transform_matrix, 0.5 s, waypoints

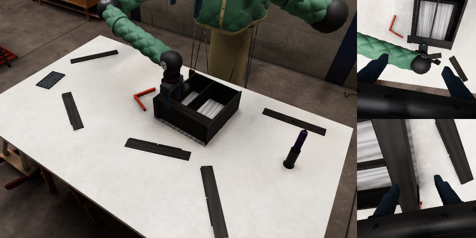R 772 114 942, 1 0 -100, 100 -2 1, 66. L 680 116 1333, 1 -14 -99, 18 97 -13, 104. Base. Camera 1524 629 1758, -59 -38 -71, -54 84 0
right matrix: 0.019 1.000 0.007 0.772 1.000 -0.019 -0.001 0.114 0.000 0.007 -1.000 0.942; gripper: 0.066
left matrix: -0.984 0.179 0.008 0.680 0.176 0.975 -0.137 0.116 -0.032 -0.133 -0.991 1.333; gripper: 0.104
base: 0.000 0.000 0.000

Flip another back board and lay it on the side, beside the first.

right matrix: -0.189 0.982 -0.017 0.896 0.982 0.189 0.002 0.071 0.005 -0.017 -1.000 0.890; gripper: 0.075
left matrix: -0.853 0.521 0.007 0.668 0.472 0.778 -0.415 0.132 -0.222 -0.351 -0.910 1.311; gripper: 0.093
